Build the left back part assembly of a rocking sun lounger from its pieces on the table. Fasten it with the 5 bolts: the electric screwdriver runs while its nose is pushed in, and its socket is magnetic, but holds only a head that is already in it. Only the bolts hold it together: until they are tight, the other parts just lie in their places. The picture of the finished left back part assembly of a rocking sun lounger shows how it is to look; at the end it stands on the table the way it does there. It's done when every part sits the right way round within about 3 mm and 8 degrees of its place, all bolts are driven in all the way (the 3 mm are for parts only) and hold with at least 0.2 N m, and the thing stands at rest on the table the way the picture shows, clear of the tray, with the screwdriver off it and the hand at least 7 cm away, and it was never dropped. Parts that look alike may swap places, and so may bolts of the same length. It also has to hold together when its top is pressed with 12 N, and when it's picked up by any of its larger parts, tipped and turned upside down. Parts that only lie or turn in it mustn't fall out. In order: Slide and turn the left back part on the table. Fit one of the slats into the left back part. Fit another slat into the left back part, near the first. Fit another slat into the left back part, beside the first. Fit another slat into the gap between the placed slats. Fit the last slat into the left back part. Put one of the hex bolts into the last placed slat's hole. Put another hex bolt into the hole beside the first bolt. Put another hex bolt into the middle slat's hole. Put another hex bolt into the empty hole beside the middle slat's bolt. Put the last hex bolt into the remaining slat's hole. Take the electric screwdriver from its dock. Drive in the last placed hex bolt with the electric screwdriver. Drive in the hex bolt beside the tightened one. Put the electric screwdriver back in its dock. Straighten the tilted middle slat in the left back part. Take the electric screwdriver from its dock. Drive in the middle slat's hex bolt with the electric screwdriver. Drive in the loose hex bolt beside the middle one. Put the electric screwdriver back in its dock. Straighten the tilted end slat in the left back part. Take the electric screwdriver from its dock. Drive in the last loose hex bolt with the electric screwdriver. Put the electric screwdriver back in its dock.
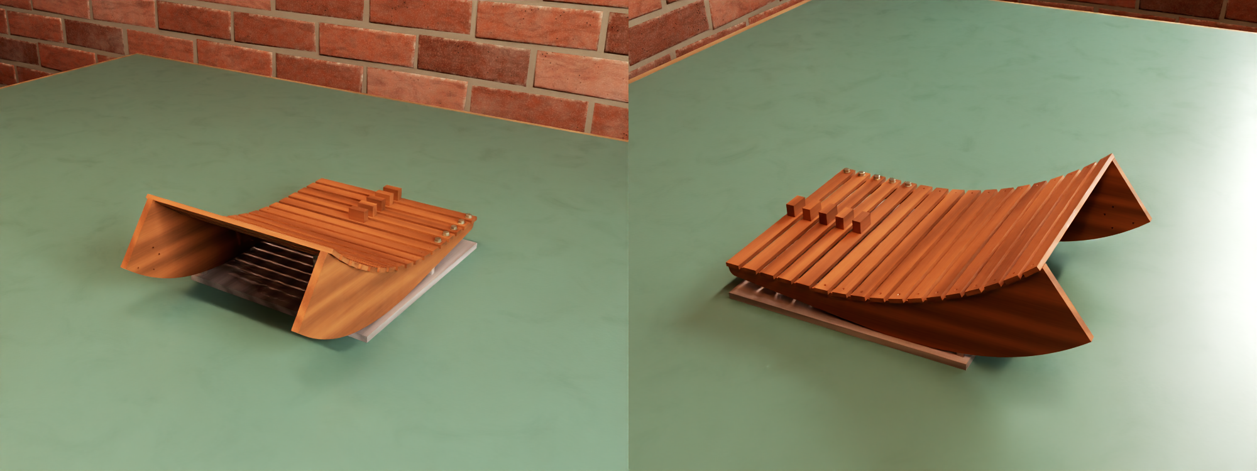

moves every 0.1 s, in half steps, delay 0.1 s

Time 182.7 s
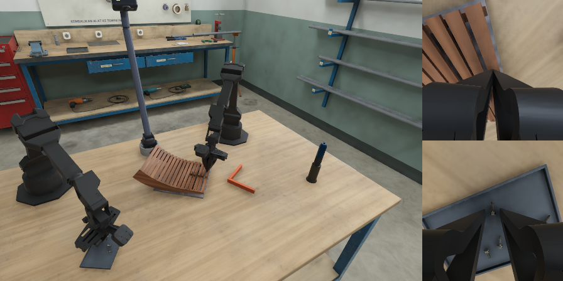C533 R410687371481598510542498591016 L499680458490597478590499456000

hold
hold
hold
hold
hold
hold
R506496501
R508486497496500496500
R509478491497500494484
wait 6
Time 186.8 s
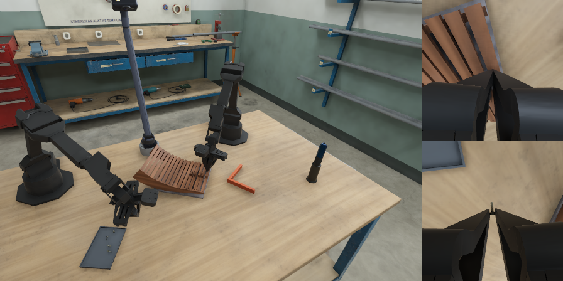C533 R442673393524592530507467594006 L499680458490597478590499456000

R637458588508478424500
R637466584504480424500
R640466582500480424500
R640464582496482425500
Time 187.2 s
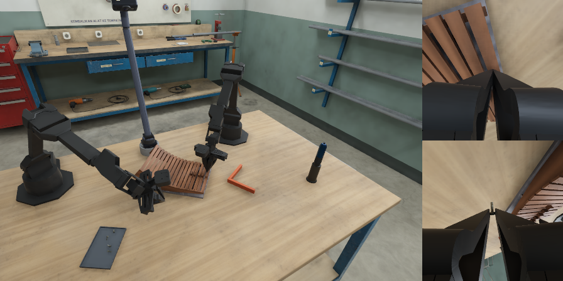C533 R463668406553575540479466592006 L499680458490597478590499456000

R641460584492484425500
R640452582488486427500
R632450577488490431500
R603466563490494447500
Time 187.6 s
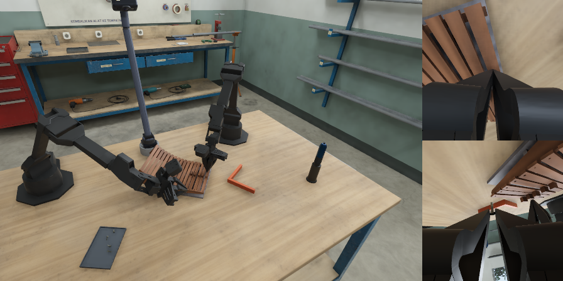C533 R483666419573552545458482589006 L499680458490597478590499456000

R569486544495496463500
R540494521
R522490506
R514478499
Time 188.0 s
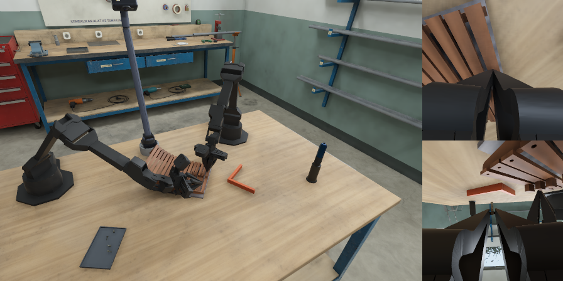C533 R495668428580538546452495588006 L499680458490597478590499456000

hold
hold
hold
hold
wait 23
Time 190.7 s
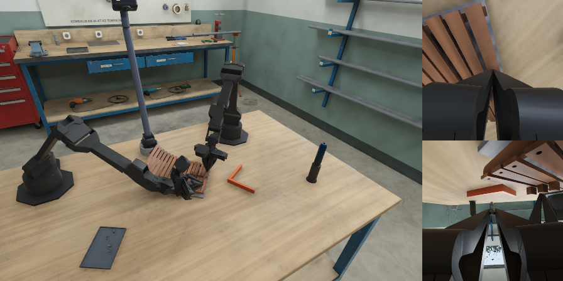C533 R495668428581537546452494588006 L499680458490597478590499456000

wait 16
R508476499
R505492492499502494500
R503508490500504496500
R501514488
R501516488
R501506488
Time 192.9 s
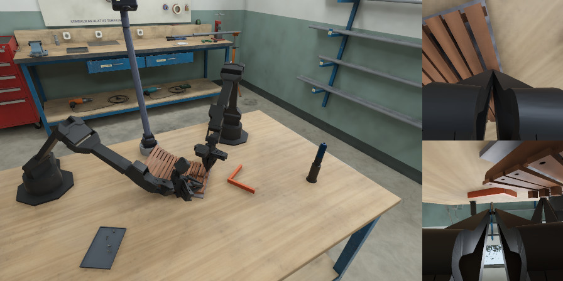C533 R495670428581537545453495588006 L499680458490597478590499456000

R503500488
R503494490
R503492490
R503490492
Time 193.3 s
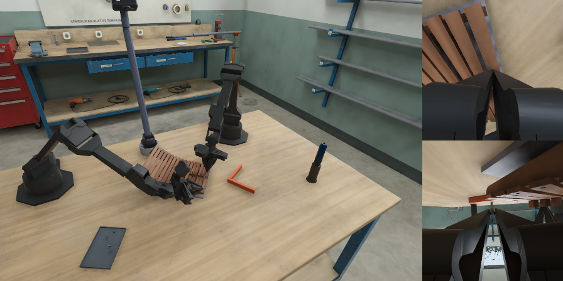C533 R495674427581537545453494588006 L499680458490597478590499456000

R503490492
R501492492
R501494492
hold
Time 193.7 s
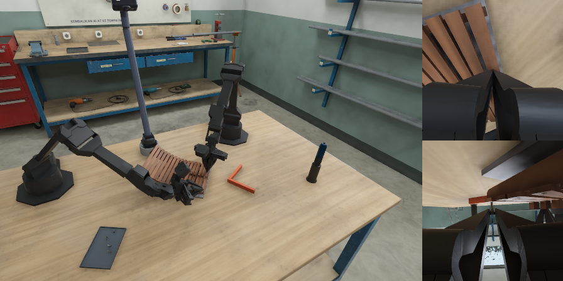C533 R496674427581536545453495588006 L499680458490597478590499456000

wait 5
R501490494
R502476500498500496500
R505466506497500494500
R505464506
R505464508
R503464510
